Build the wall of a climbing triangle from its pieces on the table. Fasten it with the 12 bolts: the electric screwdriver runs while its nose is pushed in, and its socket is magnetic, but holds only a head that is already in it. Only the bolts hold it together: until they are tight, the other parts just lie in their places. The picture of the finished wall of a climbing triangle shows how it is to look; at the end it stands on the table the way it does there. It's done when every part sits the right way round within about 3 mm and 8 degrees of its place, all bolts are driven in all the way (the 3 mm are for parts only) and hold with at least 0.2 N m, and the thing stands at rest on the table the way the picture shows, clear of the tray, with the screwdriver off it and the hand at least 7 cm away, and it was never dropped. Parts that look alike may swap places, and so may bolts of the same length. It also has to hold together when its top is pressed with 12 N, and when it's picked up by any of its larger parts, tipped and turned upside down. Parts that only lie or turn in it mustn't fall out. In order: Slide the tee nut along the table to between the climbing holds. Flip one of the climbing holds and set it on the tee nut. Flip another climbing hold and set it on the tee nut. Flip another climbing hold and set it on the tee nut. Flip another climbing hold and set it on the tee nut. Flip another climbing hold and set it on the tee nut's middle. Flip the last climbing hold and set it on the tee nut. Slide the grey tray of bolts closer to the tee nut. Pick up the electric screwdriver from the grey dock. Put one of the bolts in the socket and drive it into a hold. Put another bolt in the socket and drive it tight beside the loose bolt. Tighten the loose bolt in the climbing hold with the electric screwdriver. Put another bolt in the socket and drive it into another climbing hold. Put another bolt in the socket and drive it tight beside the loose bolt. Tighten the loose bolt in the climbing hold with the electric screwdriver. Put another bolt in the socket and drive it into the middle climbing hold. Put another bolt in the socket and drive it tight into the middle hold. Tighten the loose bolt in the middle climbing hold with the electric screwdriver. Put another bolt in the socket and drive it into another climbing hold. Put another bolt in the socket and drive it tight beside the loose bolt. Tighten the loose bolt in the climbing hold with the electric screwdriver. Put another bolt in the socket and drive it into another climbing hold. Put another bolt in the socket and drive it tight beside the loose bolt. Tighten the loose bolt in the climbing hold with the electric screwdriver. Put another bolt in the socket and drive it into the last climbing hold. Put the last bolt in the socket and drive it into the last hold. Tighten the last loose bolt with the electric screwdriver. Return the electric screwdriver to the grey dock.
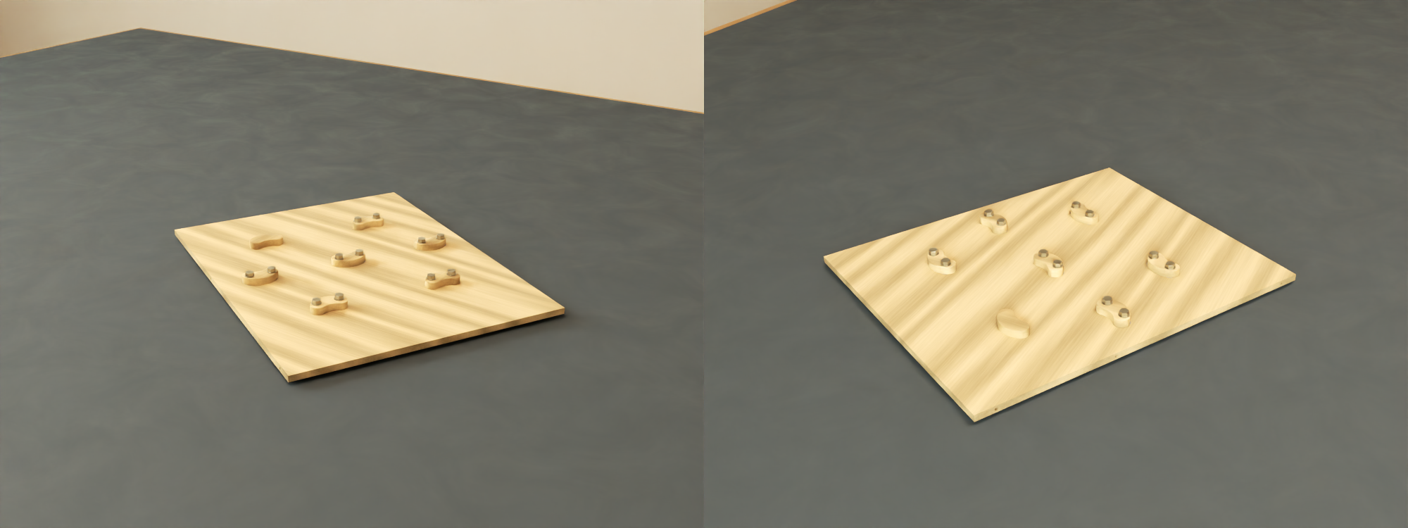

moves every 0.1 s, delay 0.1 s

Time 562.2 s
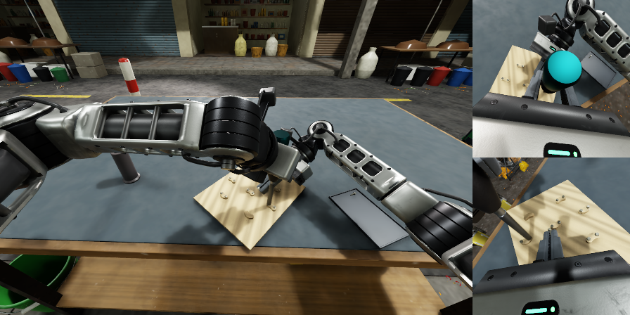C537 R514592335427557462453500588002e583568290 L521563327543570557580500439035e426534308

hold
L500504501
hold
hold
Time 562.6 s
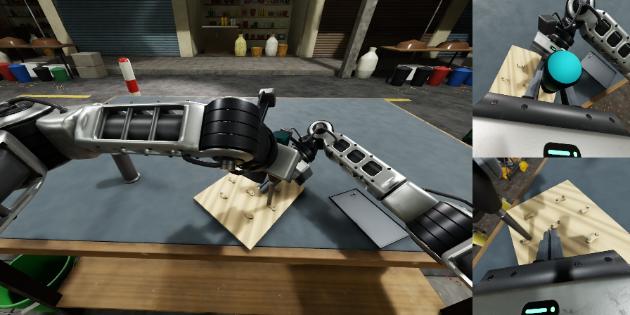C537 R514592335427557462453500588002e583568291 L521564327543570557579500439035e426534308

hold
L501504501
hold
hold
